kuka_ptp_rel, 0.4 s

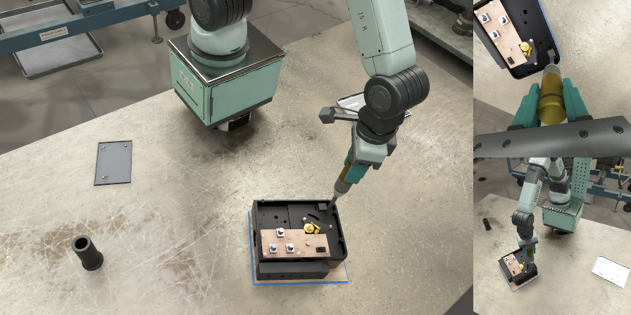R joints -5 32 -4 104 6 44 -48, 479 -8 241, 1 3 -100, -71 71 2, 33. Camera 662 -489 829, -46 40 -80, 57 82 8

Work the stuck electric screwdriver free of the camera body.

GRIP(0.0)
